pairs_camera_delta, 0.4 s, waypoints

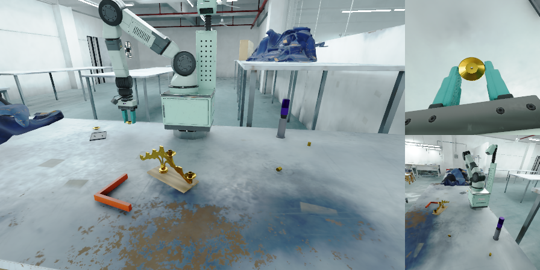R -427 -83 1145, 0 93 37, -97 -9 23, 41. Camera 401, 0 -93 -36

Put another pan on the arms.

position x=+53 y=-12 z=-147 rotation rx=-0.4 ry=-18.5 rz=-7.6 grip=-3
